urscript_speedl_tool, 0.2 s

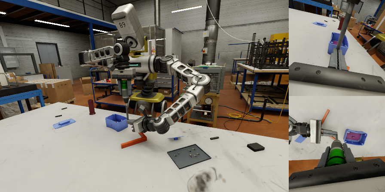R -105 170 666, 0 100 0, -96 0 28, 35. L -97 333 660, -75 21 63, 64 -1 77, 2. Base. Camera 406, -1 28 96, 100 5 0

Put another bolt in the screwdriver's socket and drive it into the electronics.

speedl(in_tool([0.001, 0.001, 0.008, 0.01, -0.01, -0.23]), a=5) # right
rq_move(198) # right
speedl(in_tool([0.000, 0.000, 0.000, 0.00, 0.00, 0.00]), a=5) # left
rq_move(255) # left
set_base([0.000, 0.000, 0.00])
